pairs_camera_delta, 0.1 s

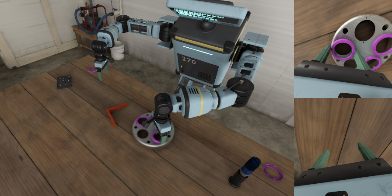R -300 -159 1119, -4 75 66, -18 65 -74, 90. L 59 180 784, -3 75 66, -34 -63 70, 74. Base. Camera 713, 4 -75 -67

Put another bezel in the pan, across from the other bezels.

R: position x=-30 y=-27 z=+31 rotation rx=-0.4 ry=+5.6 rz=+5.0 | L: position x=+0 y=+0 z=+0 rotation rx=+0.0 ry=-0.1 rz=-0.1 grip=-9 | base forward=+0 left=+0 turn_left=+0.0
